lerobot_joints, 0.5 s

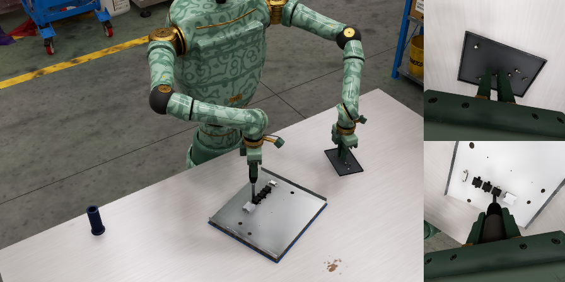R joints 94 32 -100 87 -120 93 -33, 530 -171 162, -1 1 -100, 86 -51 -1, 29. L joints 88 32 -118 75 -107 66 -74, 530 233 25, 0 0 -100, 98 -20 0, 12. Torso joints 329. Base. Camera 1606 -897 1380, -68 36 -64, 51 86 -5
{"right_j1.pos": 94.5, "right_j2.pos": 32.5, "right_j3.pos": -100.0, "right_j4.pos": 86.6, "right_j5.pos": -119.5, "right_j6.pos": 93.4, "right_j7.pos": -33.0, "right_grip.pos": 27, "left_j1.pos": 88.5, "left_j2.pos": 31.6, "left_j3.pos": -118.0, "left_j4.pos": 75.1, "left_j5.pos": -107.3, "left_j6.pos": 66.4, "left_j7.pos": -74.4, "left_grip.pos": 11, "t1.pos": 328.5, "forward.pos": 0.0, "left.pos": 0.0, "turn_left.pos": 0.0}

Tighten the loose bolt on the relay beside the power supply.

{"right_j1.pos": 93.9, "right_j2.pos": 32.4, "right_j3.pos": -100.1, "right_j4.pos": 86.3, "right_j5.pos": -119.6, "right_j6.pos": 92.9, "right_j7.pos": -32.9, "right_grip.pos": 0, "left_j1.pos": 87.2, "left_j2.pos": 32.2, "left_j3.pos": -117.8, "left_j4.pos": 73.2, "left_j5.pos": -106.6, "left_j6.pos": 65.4, "left_j7.pos": -76.4, "left_grip.pos": 15, "t1.pos": 328.2, "forward.pos": 0.0, "left.pos": 0.1, "turn_left.pos": 0.0}
